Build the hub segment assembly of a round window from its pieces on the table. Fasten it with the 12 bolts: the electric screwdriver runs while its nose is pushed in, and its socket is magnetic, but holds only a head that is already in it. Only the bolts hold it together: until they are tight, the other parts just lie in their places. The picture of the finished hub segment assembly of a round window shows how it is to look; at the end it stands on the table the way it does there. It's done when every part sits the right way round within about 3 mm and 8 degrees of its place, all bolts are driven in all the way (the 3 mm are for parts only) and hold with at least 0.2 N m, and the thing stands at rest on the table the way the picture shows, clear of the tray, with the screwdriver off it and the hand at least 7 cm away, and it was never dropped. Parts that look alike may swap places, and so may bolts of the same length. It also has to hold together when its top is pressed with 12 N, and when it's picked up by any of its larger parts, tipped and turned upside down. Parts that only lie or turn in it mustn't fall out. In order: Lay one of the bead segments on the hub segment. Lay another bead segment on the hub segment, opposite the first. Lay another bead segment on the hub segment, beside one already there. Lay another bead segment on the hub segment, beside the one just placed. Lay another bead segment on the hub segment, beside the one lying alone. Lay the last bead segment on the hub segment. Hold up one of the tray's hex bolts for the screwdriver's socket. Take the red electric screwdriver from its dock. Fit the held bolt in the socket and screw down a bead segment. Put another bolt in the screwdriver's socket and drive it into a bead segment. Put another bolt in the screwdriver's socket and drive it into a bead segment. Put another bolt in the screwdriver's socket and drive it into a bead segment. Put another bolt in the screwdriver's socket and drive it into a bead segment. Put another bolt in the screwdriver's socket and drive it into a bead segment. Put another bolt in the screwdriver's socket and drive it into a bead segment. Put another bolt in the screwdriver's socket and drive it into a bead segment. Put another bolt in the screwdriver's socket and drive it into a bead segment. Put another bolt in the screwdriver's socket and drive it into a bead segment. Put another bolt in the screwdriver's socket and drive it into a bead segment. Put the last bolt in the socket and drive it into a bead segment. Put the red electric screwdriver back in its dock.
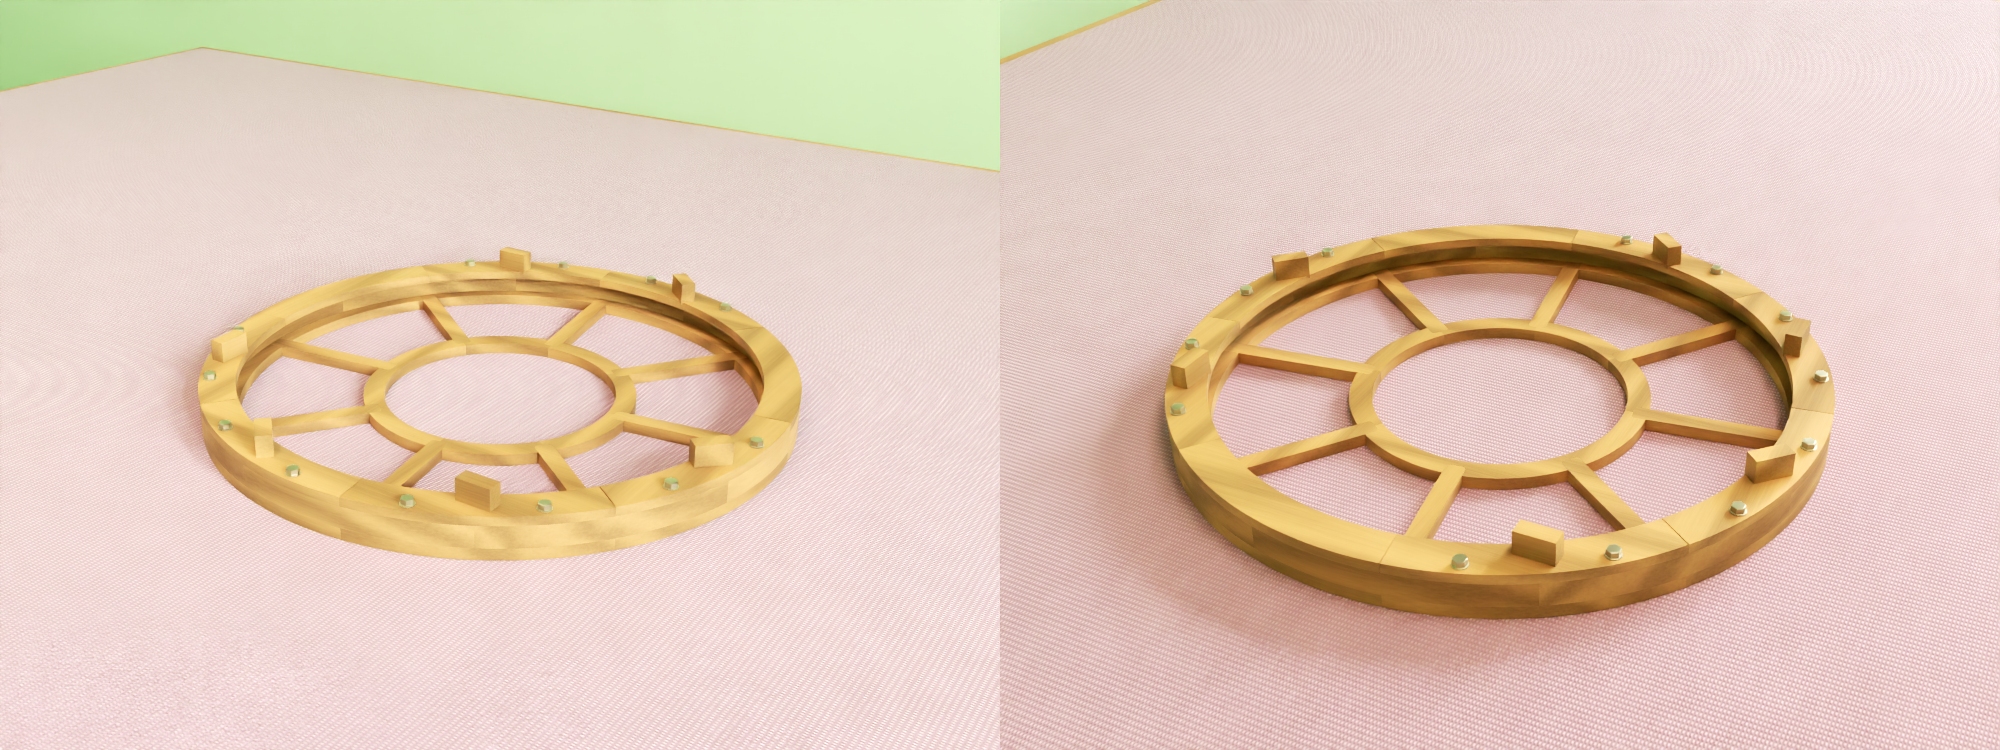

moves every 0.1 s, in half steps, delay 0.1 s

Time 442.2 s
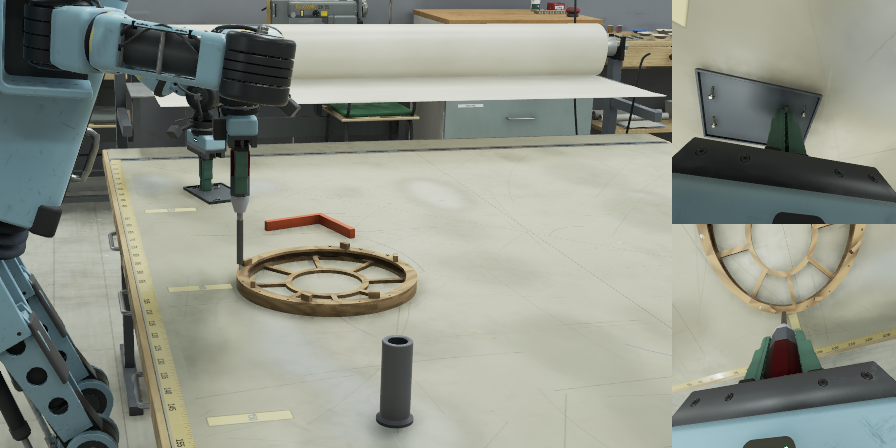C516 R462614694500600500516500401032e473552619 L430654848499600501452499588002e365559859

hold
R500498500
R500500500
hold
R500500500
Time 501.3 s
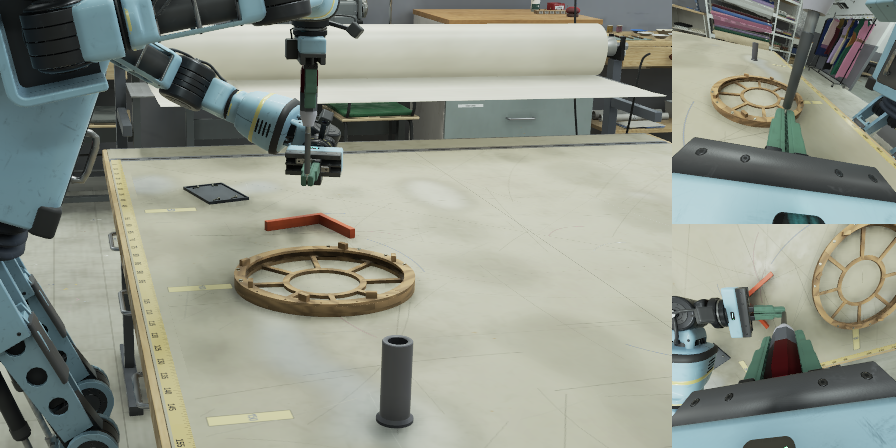C516 R489588755500600500507500400032e477530679 L489624755488515402401500512002e424589821

R500500502500618498500
R500498500500618498500
R498500500500614498500e496482500
R498500500500548500500 Le502496498
R500498500500456500500
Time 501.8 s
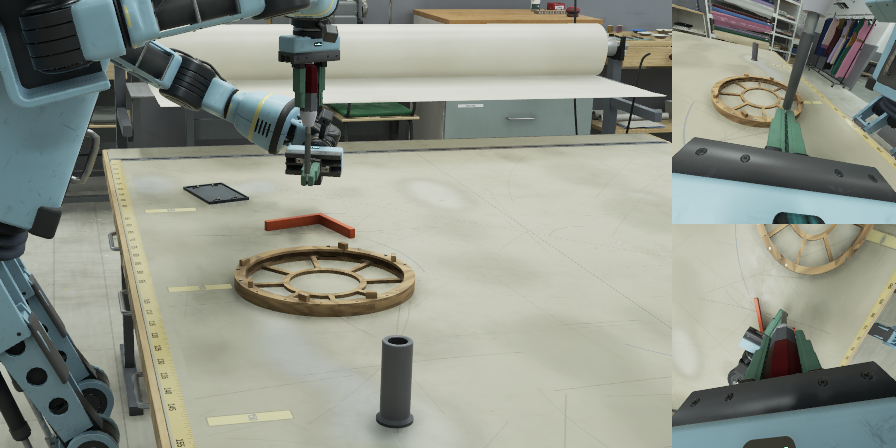C516 R489588755500600500417500444032e476528680 L489624755489515402401500512002e424589821

R500496500502398500500 L500498500
R500502498500384500500
R502498500500382500500
R500498502500384500500
R500498502500416500500
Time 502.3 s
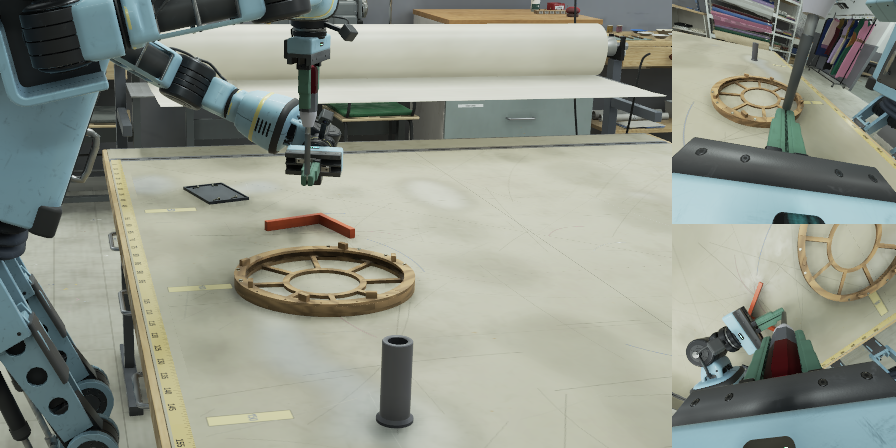C516 R489588755500600500479500402032e477530680 L489624755489515402401500511001e424588821

R500498500500462500500
R500498500
hold
hold
hold
hold
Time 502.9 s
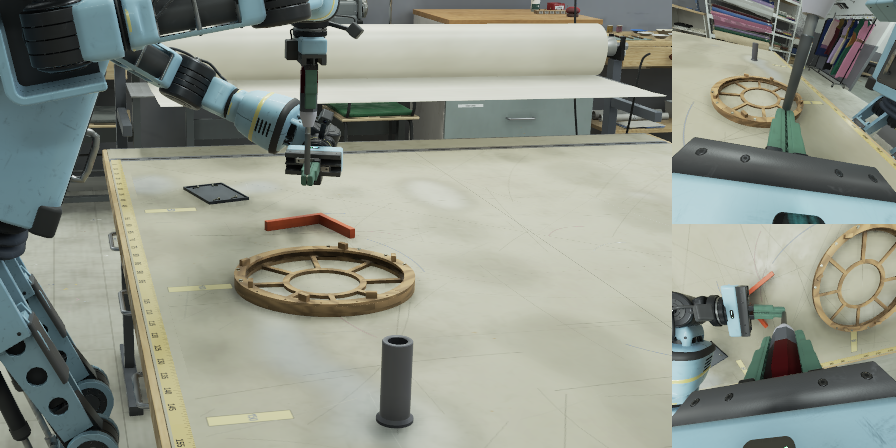C516 R489588756500600500517500401032e477532680 L489624755489515402401500512001e424588821

hold
hold
hold
hold
hold
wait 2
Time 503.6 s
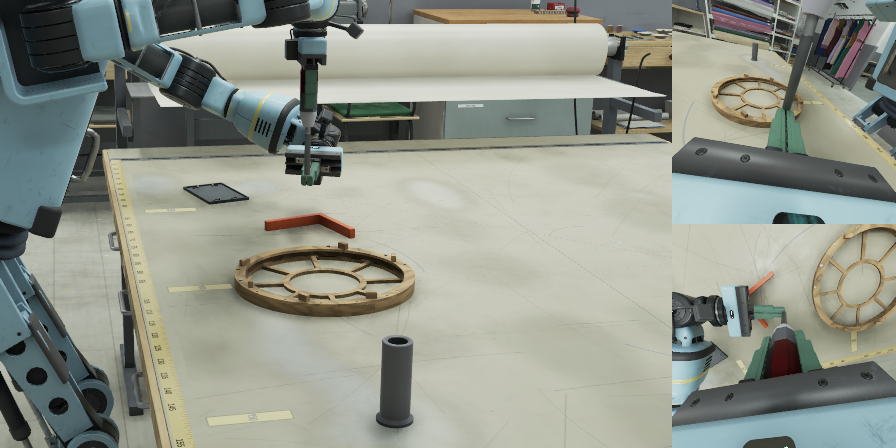C516 R489588756500600500517500401032e477532680 L489624755488514402401500512001e424588821

hold
hold
hold
hold
hold
